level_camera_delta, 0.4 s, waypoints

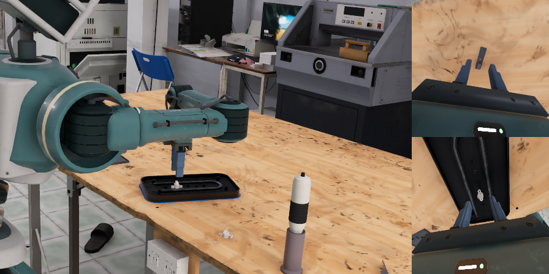R -46 528 1459, 0 100 0, 28 0 -96, 41. L -529 547 1928, 0 100 0, -40 0 91, 40. Base. Camera 592, 2 28 96, 100 -6 0

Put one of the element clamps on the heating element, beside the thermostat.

L514527505500503500473 B500500500
